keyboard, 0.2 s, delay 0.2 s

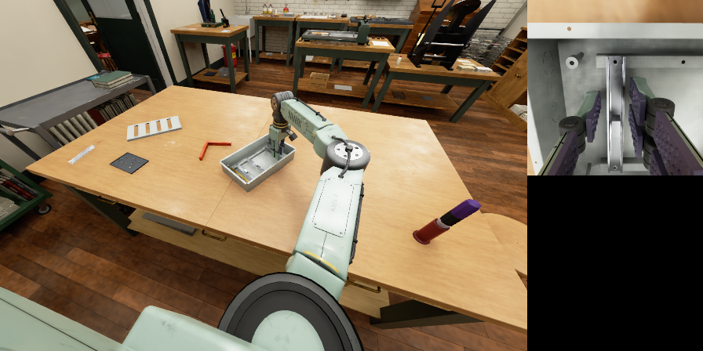R 69 539 647, 0 100 0, -71 0 -70, 26. Base. Head 17 47. Camera 1333, 0 73 68, 100 0 0

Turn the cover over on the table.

> r29
